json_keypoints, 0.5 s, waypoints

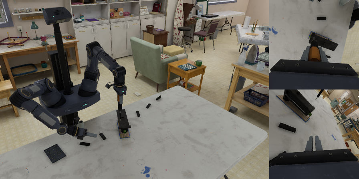R 549 -34 115, 38 82 -43, 75 1 67, 7. L 546 179 320, -1 0 -100, -99 15 1, 28. Base. Camera 1545 -437 1081, -70 52 -50, 59 81 1
{"right": {"points": [504.0, -132.4, 167.2, 539.2, -34.3, 106.2, 559.6, -34.1, 124.4]}, "left": {"points": [547.5, 179.5, 440.1, 522.6, 182.9, 320.4, 570.3, 175.9, 319.9]}, "base": [0.0, 0.0, 0.000]}

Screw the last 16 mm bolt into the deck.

{"right": {"points": [495.6, -173.4, 174.2, 529.0, -99.3, 84.9, 538.6, -83.1, 106.5]}, "left": {"points": [536.5, 216.9, 401.9, 526.8, 221.9, 282.0, 544.1, 211.9, 281.9]}, "base": [-0.1, -0.2, 0.000]}
